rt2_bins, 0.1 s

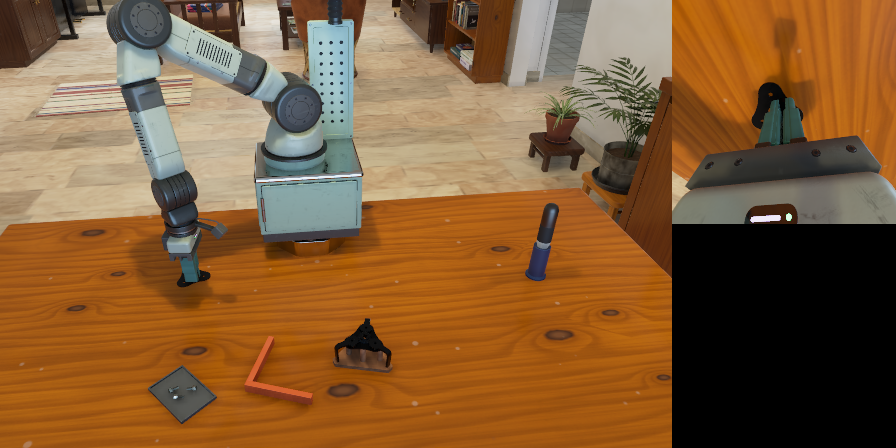R 209 -284 58, 0 0 -100, 99 -12 0, 7. Camera 1198 -45 817, -83 8 -55, 10 99 -1

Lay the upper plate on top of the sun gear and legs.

0 143 138 134 128 128 101 255
